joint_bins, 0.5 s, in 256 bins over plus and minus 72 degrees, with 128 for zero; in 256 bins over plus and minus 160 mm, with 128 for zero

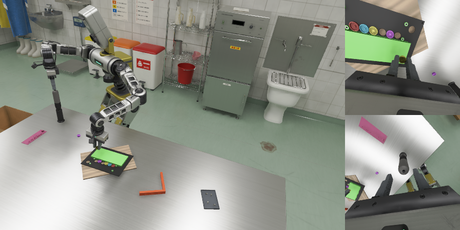R joints 103 10 -83 81 -79 101 -91, 442 8 274, 0 0 -100, -28 -96 0, 56. L joints 63 74 -69 75 -85 83 26, 425 487 79, -1 -18 -98, 46 -87 16, 19. Torso joints 365. Base. Camera 902 1476 986, -62 -57 -53, -71 70 9

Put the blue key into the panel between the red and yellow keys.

128 128 128 127 128 128 128 129 128 120 126 105 113 123 115 21 127 128 128 128
